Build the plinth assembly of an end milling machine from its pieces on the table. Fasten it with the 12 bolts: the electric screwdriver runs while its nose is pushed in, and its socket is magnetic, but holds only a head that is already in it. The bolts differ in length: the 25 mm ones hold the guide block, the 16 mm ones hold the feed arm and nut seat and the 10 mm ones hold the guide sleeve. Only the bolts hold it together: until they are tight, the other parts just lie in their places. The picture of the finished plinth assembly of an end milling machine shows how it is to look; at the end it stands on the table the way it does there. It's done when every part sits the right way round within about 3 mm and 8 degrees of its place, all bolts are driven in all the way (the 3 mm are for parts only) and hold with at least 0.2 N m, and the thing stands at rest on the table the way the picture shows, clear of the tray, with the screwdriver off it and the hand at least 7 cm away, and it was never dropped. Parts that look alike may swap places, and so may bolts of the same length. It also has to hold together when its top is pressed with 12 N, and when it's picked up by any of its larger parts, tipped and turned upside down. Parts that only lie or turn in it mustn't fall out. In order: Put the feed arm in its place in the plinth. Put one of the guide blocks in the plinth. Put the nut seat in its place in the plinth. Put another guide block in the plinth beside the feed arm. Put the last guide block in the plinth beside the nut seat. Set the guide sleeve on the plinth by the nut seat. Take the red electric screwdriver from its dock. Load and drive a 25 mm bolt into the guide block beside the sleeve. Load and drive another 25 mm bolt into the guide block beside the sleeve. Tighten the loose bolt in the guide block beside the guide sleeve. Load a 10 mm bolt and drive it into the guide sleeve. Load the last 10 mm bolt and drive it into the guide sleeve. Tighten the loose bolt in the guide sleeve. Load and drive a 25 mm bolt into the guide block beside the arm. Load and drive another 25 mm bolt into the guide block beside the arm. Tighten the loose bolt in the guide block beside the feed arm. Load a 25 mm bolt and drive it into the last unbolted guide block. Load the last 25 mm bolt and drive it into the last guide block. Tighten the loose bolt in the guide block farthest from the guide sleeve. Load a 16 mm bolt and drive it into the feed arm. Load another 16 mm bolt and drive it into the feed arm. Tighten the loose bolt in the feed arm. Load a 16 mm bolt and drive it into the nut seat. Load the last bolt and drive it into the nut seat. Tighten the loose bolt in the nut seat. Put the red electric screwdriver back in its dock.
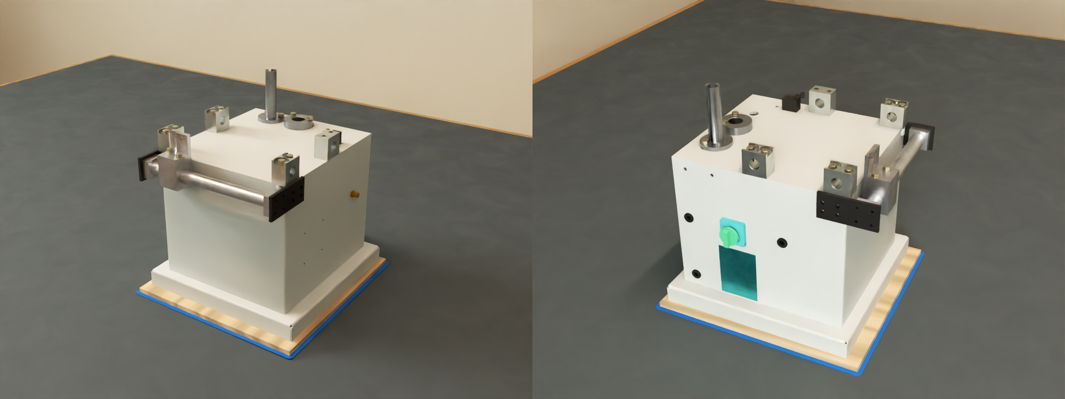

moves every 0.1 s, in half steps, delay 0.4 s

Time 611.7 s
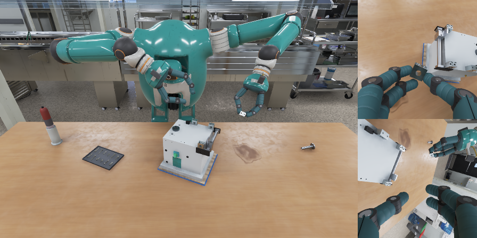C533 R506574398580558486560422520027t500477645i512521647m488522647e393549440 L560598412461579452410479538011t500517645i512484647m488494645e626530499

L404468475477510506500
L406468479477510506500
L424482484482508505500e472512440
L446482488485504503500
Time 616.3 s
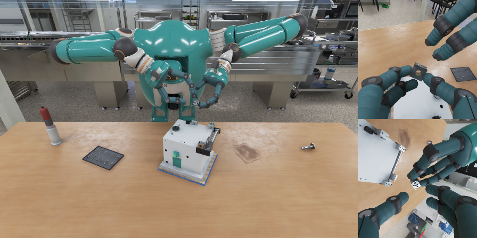C533 R506574398580558486559422520027t500477645i512521647m488521647e393549440 L517583401447556437419488558011t500517645i512484647m488494645e615531468

R522518497t500504499i500497499m500497499
R516510499i500497500m500498500
R507506500m500498500
R503504501t500501500
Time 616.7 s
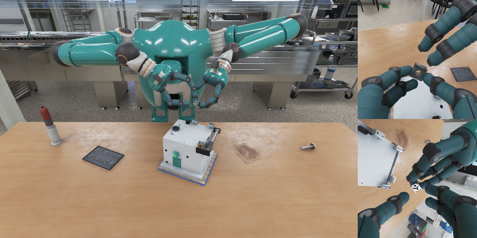C533 R510577398582555487557419516022t500480645i512519646m488519646e395553438 L517583401447556437419488558011t500517645i512484647m488494645e615531468

Rt500498502i500502501m500502501
hold
Rt500502501i500496501m500496501
Rt500505500i500495500m500495500
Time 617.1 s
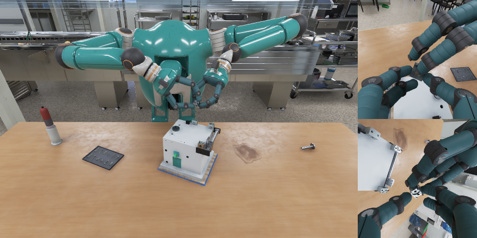C533 R512579397582556487557419515017t500483644i512516646m488516646e397553437 L517583401447556437419488558011t500517645i512484647m488494645e615531468

Rt500506500m500494500
Rt500506500i500494500m500494500
Rt500506500i500495500m500494500
Rt500500499i500499500m500494500
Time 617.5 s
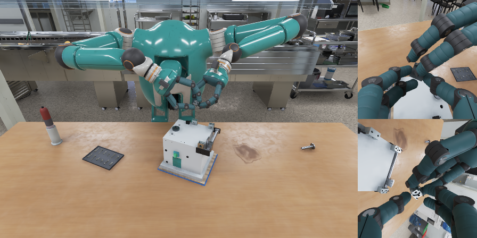C533 R512579397582556487557419515014t500483646i512515647m488515647e397553437 L517583401447556437419488558011t500517645i512484647m488494645e615531468

Rt500503499i500497499m500498499
Rt500506497i500494497m500498498
Lt500497499
Rm500498499
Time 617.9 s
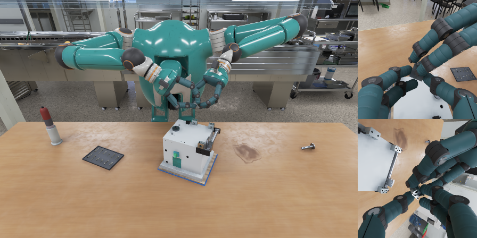C533 R512579397582556487557419515006t500487646i512513648m488509647e397553437 L518583401447556437419488558011t500517645i512484647m488494645e615531468

Rm500499500
hold
hold
hold
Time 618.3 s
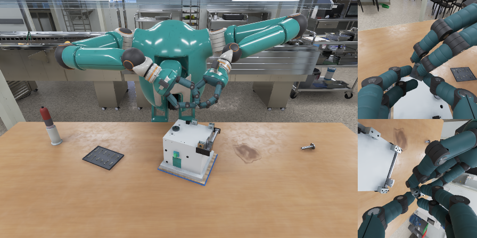C533 R512579397582556487557419515004t500488645i512512647m488506645e397553437 L517583401447556437419488558011t500517645i512484647m488494645e615531468

hold
Li500504499
Lt500499500i500501500
Lt500501500i500499500m500499500
Lt500502500i500498500m500498500
Lt500504500i500497500m500496500
Rt500505499 Lt500505500i500496500m500495500
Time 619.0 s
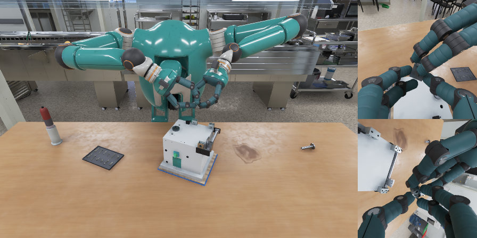C533 R512579397582556487557419516004t500488645i512512647m488506646e397553437 L517583401447556437419488558011t500517645i512484647m488494645e615531468

Lt500508500i500493499m500485501
Rt500504499 Lt500505500m500486501
Lm500488501
Lm500494501
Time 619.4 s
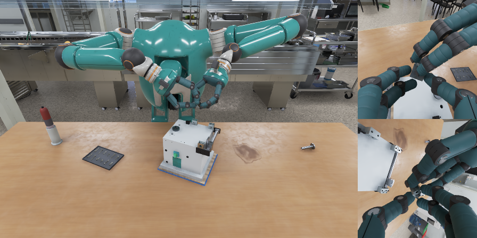C533 R512579397582556487557419515004t500488645i512513647m488506646e397553437 L517583401447556437419488558018t500521645i512481647m488491645e615531468

hold
hold
hold
hold
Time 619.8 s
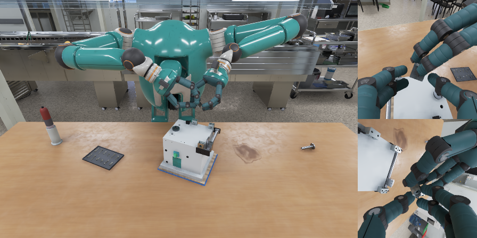C533 R512579397582556487557419516004t500488646i512513647m488506646e397553437 L517583401447556437419488558032t500525645i512476646m488478646e615531468

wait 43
R497498499 L503496505
R494498499 L509490511
R490500499497498502500 L518482519
R486506497492494506500 L525480527502500499500
R481524489479486519500 L542484527507500496500
R478546481468478531500 L562490524511500491500
R478564474459468539500 L583500519516500487500
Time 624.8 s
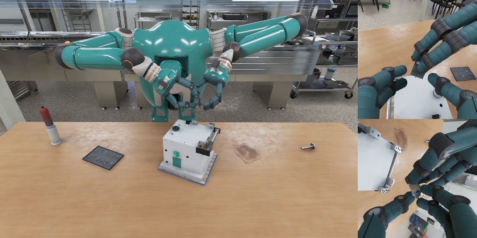C533 R512579397582556487557419516004t500488646i512513647m488506646e396553438 L519581403447556437419488558033t500525645i512475646m488476647e616530471

R477572472457464543500 L598510514520500484500
R478572474465466541500 L603516513524500482500
R482566481472472533500 L600516513523502480500
R489556488483482521500 L603514513523502480500
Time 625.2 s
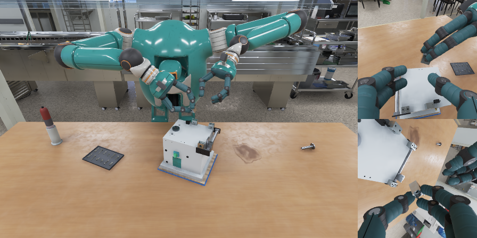C533 R507586394574566486566434537004t500488646i512513647m488506646e398552437 L530578408450562440418489557033t500525645i512475646m488476647e622527485

R497544495492492510500 L605512514524500482500
R499532498 L604514515524500482500
R498520501 L601520514523500480500
R498512501 L603518513523500480500
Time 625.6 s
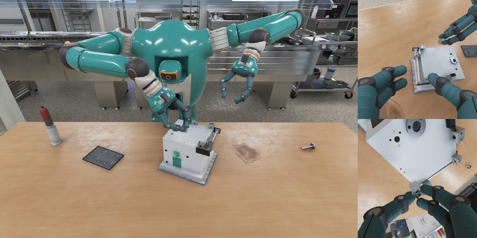C533 R502602389557580483567466566004t500488646i512513647m488506646e403553435 L552582411459577451417491555033t500525645i512475646m488476647e625528497

L604514512523500480500
L604512512523500480500
L600514510523500480500
L600514513523500480500
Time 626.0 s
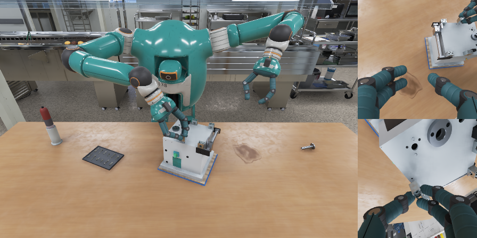C533 R502608389556581483567468567004t500488646i512513647m488506646e404556435 L575586415470589465416493554033t500525645i512475646m488476647e626529502

L602514516523500480500
L602514516523500480500
L595512513521500481500
L573510509516500484500e497494481
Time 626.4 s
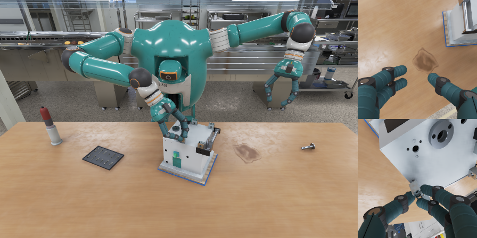C533 R502608389556581483567468567004t500488646i512513647m488506646e404556435 L597588418483597481415496553033t500525645i512475646m488476647e626529501

L548508504511500488500
L524504500
hold
hold
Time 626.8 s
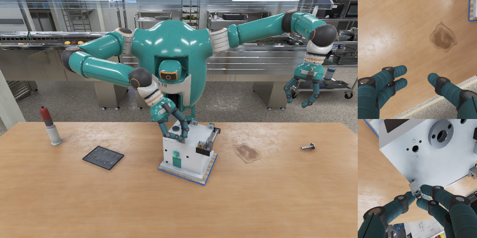C533 R502608389556581483567468567004t500488646i512513647m488506646e404556435 L619591421496600497415498553033t500525645i512475646m488476647e626529497

hold
hold
hold
hold
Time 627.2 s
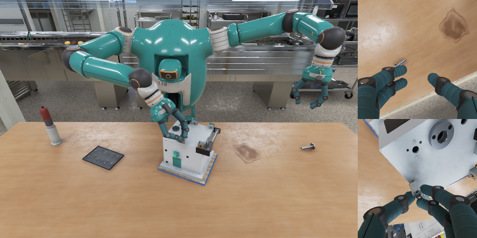C533 R502608389556581483567468567004t500488646i512513647m488506646e404555435 L623592422500600500415500553033t500525645i512475646m488476647e626529496

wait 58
R500502500
R503504501
R503506501
R501506502
R500506500
R500506500500498500500
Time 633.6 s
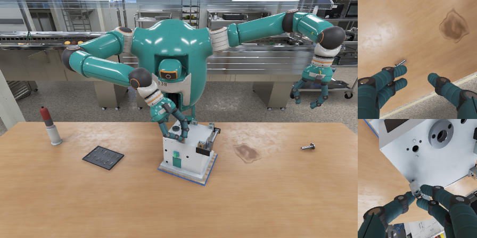C533 R502608389556581483567468567004t500488646i512513647m488506646e404555435 L623592422500600500415500553033t500525645i512475646m488476647e626529496

hold
R499502498
Rt500504498i500495499
hold
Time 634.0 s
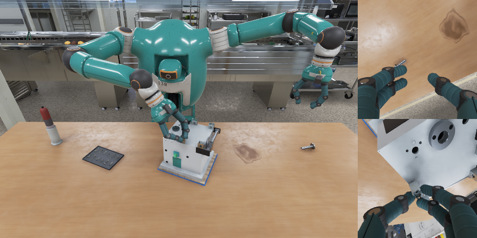C533 R502610389556581483567468567004t500488646i512513647m488506646e404556435 L623592422500600500415500553033t500525645i512475646m488476647e626529496

hold
Rm500499500
hold
hold
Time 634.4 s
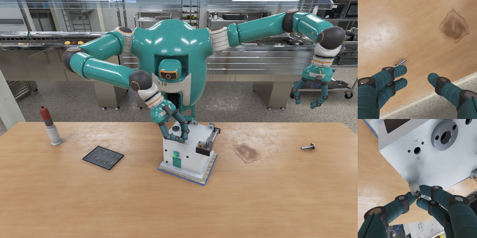C533 R502610389556581483566468568000t500490645i512510646m488506646e404556435 L623592422500600500415500553033t500525645i512475646m488476647e626529496

hold
hold
Ri500496498
hold
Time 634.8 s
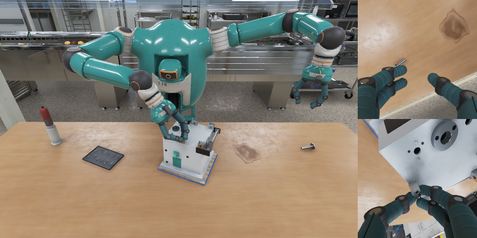C533 R502610389556581483566468568000t500491645i512510647m488505646e404556435 L623592422500600500415500553033t500525645i512475646m488476647e626529496

hold
Ri500496499
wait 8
Ri500496498
hold
hold
hold
hold
hold
hold
hold
Rt500502500
hold
hold
Rt500503499
Ri500496499
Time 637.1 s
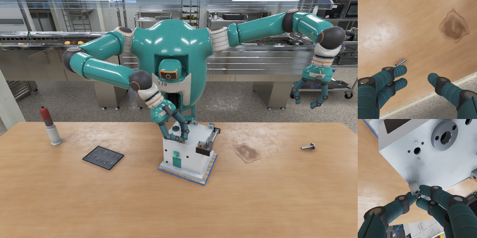C533 R502610389556581483566468568000t500490645i512509646m488505646e404556435 L623592422500600500415500553033t500525645i512475646m488476647e626529496

hold
hold
Rm500499500
Ri500495498
hold
hold
hold
Rt500504498
hold
Rt500504499
Rt500503499
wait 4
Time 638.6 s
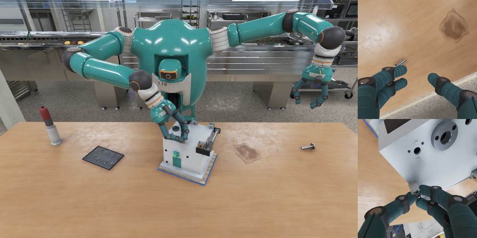C533 R502610389556581483566468568000t500490645i512509646m488505646e404556435 L623592422500600500415500553033t500525645i512475646m488476647e626529496

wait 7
R501500502500502500500m500499499
hold
R499500503499504498500
hold
R500500500m500500501
hold
hold
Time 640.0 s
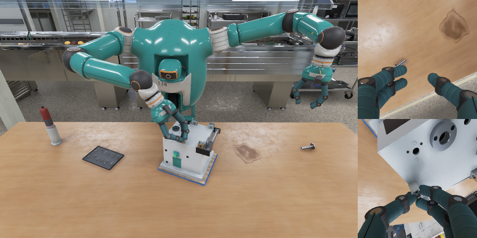C533 R502610389556581483567468567000t500490645i512509646m488504645e404556435 L623592422500600500415500553033t500525645i512475646m488476647e626529496

hold
hold
hold
hold
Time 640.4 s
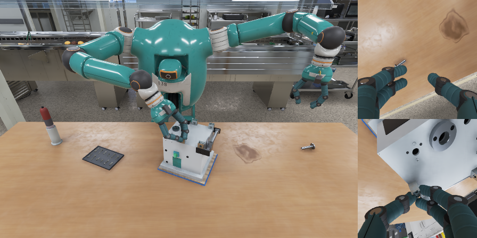C533 R502610389556581482568468567000t500490645i512509646m488504645e404556435 L623592422500600500415500553033t500525645i512475646m488476647e626529496

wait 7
Rm500500499
hold
hold
hold
Rm500501501
hold
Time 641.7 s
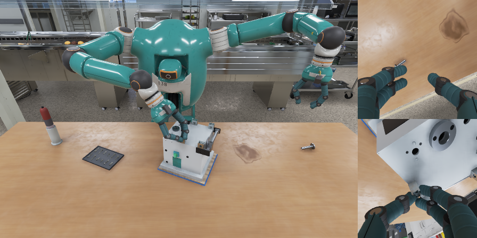C533 R502610389556581482567468567000t500490645i512509646m488503645e404556435 L623592422500600500415500553033t500525645i512475646m488476647e626529496

hold
hold
Rm500499500
hold
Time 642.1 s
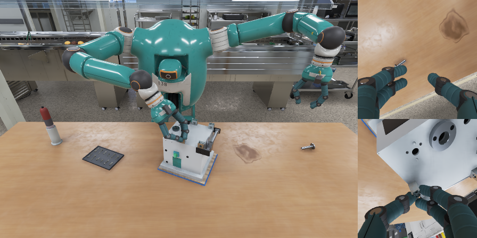C533 R502610389556581482567468567000t500490645i512509646m488504645e404556435 L623592422500600500415500553033t500525645i512475646m488476647e626529496

hold
hold
hold
hold
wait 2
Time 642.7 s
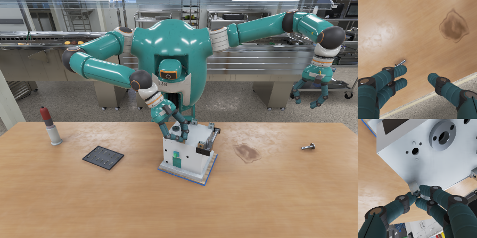C533 R502610389556581482567468567000t500490645i512509647m488504645e404556435 L623592422500600500415500553033t500525645i512475646m488476647e626529496

hold
hold
hold
hold
Ri500496499
hold
hold
Ri500495498
Rm500499499
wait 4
Rm500501501
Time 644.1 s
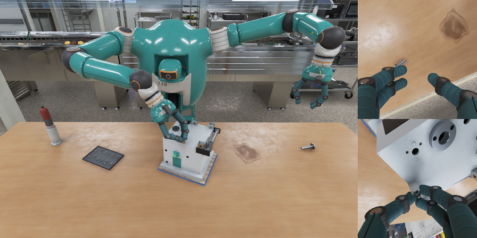C533 R502610389556581482567468567000t500491645i512509647m488503645e404556435 L623592422500600500415500553033t500525645i512475646m488476647e626529496

hold
hold
hold
hold
Rm500499500
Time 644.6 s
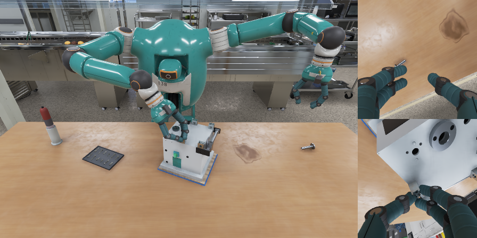C533 R502610389556581482568468567000t500491645i512509647m488503645e404556435 L623592422500600500415500553033t500525645i512475646m488476647e626529496

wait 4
Rt500502499i500498499
Rt500501500i500499500
Rt500498500i500502500m500502500
Rt500497500i500503500m500503500
Rt500496500i500504500m500505500
Rt500492500i500508500m500512501
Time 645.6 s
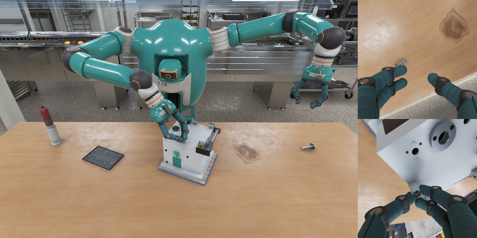C533 R502610389556581482567468567000t500490646i512510647m488503645e404556435 L623592422500600500415500553033t500525645i512475646m488476647e626529496

Rt500492500m500513501
Rm500511501
hold
hold
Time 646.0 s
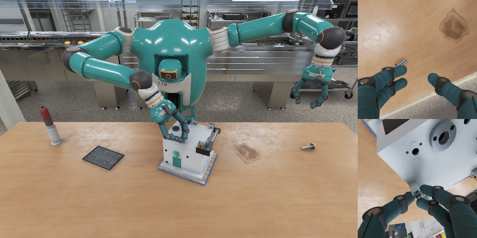C533 R502610389556581482568468567008t500486646i512514647m488508645e404556435 L623592422500600500415500553033t500525645i512475646m488476647e626529496

hold
Rm500501500
hold
hold
hold
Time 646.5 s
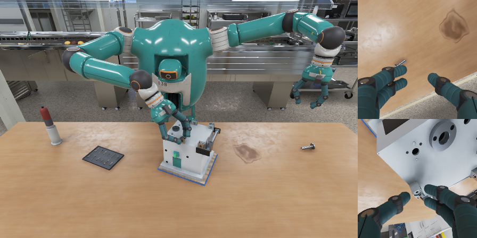C533 R502610389556581482567468567022t500480646i512519647m488519647e404556435 L623592422500600500415500553033t500525645i512475646m488476647e626529496

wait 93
Lt500502501i500499501m500498501
Lt500513504i500488503m500487503
Lt500530505i500475504m500469504
Lt500540501i500459501m500462501
Lt500535497i500462497m500465497
Lt500523495i500474495m500476495
Li500488497
Lt500505498
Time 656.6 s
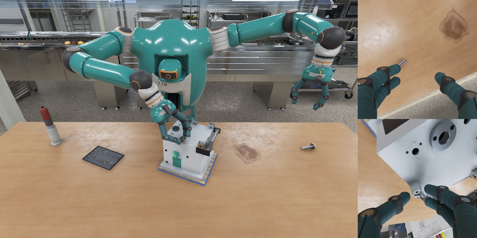C533 R502610389556581482567468567022t500480646i512519647m488519647e404556435 L623592422500600500415500553084t500552650i512452651m488450651e626529496

hold
Lm500499500
hold
hold
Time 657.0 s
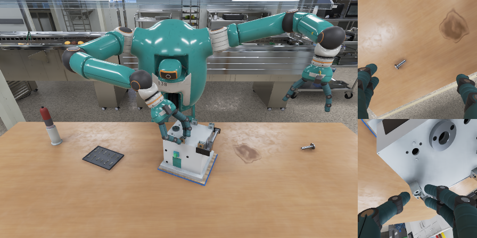C533 R502610389556581482567468567022t500480646i512519647m488519647e404556435 L623592422500600500415500553126t500574646i512427647m488428647e626529496

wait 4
R500498500 L500502500500496500500t500493500i500506499m500506500
R500492500 L504510499502486499500t500487500i500512499m500512500
R498484501 L510522501501472497500t500488500i500511499m500512500
R498474501 L517538503499452496500t500490500i500511500m500511500
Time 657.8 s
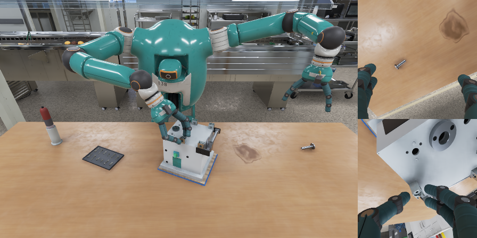C533 R502610389556581482567468567022t500480646i512519647m488519647e404556435 L623592422500600500415500553126t500575645i512426647m488426646e626529496

R500462500504502502500 L522548504498436494500t500493500i500512500m500511500
R504450502510508508500 L527554504498428494500t500494500i500513500m500512500
R507440503518514517500 L527556504497426495500t500495500i500512500m500511500
R509428506528524527500 L527558504496424493500t500494500i500512496m500511498
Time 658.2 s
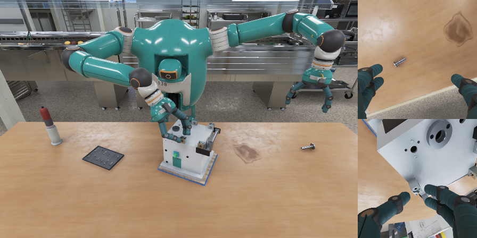C533 R502607389556581482567468566022t500480646i512519647m488519647e403555435 L625597422502600501406501534106t500562645i512439646m488439647e626530496

R509420506534532537500 L527558504496424493500t500493500i500512491m500512493
R512414507535536542500 L528558503496424493500t500492500i500514485m500512488
R512414507533538543500 L528556503494424492500t500491498i500512488m500512486
R510418508529538543500 L527554504493426493500t500491494i500511492m500511490
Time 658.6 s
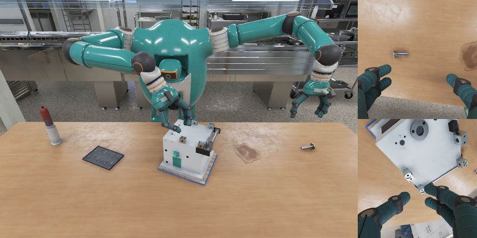C533 R503594390545589487578468554022t500480646i512519647m488519647e411544433 L631609423506600501402506479084t500555646i512454646m488453646e626532495

R508428509523534542500 L524554503491428494500t500491491i500510498m500510495
R508446509517526532500 L524556503491426494500t500490487i500506499m500509498e497508481
R506466506509518521500 L527554504490426492500t500489489i500505500m500506500
R500484500502508511500 L526552502490426492500t500490493
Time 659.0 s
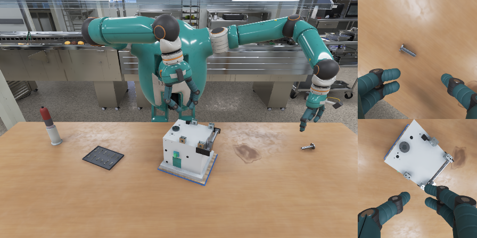C533 R504576392514599503596486524023t500480646i512519647m488520647e435528434 L637621423510599502429508430057t500544644i512470631m488469632e626534492

L521560506492428491500t500492497
R499500498 L520552501490438492500t500494499m500501500
R500498500500500500500 L517546501492454496500t500495500
L511534502496474498500
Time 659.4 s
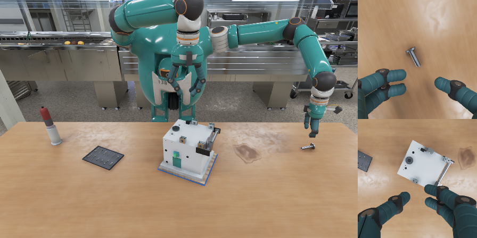C533 R505568394498599510600501509023t500480646i512519647m488520647e453523438 L643633424514599502476505403036t500531630i512477631m488477631e626537487

L506522501
L502510499499498498500t500499500
hold
hold
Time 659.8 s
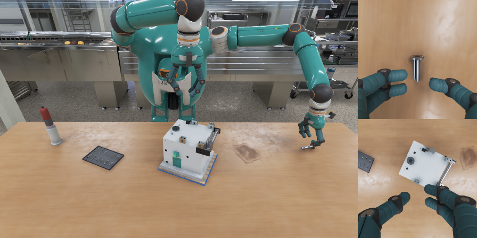C533 R505568393498599510600501509023t500480646i512519647m488520647e453524438 L646643425517598503511501401029t500524629i512478631m488478631e625542483

hold
hold
hold
hold
